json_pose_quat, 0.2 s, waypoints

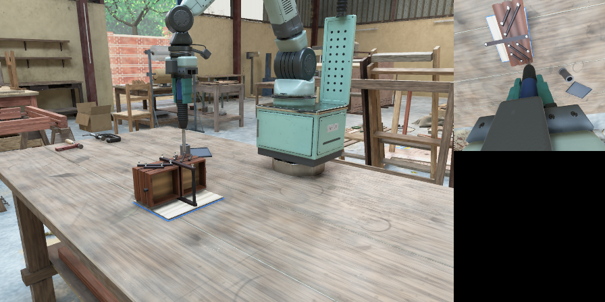R 419 -143 285, 0 0 -100, 2 -100 0, 31. Camera 1030 668 389, -68 -69 -26, -71 70 -1
{"arm": {"position": [0.419, -0.143, 0.285], "rotation": [0.001, -1.000, -0.011, 0.000], "gripper": 0.031}}

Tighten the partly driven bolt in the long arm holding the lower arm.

{"arm": {"position": [0.419, -0.143, 0.281], "rotation": [0.001, -1.000, -0.010, -0.002], "gripper": 0.000}}
